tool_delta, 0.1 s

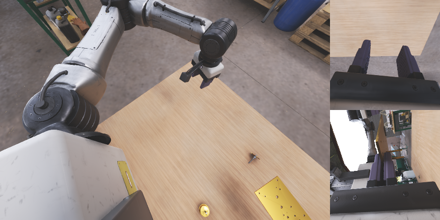R 378 467 -173, -46 0 89, 0 100 0, 3. L 139 417 300, 0 100 0, -47 0 88, 50. Base. Head 62 68. Camera 702, 0 93 37, 100 0 0

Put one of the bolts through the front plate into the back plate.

R500499500501500500498 L500500500500500500500 B500500426
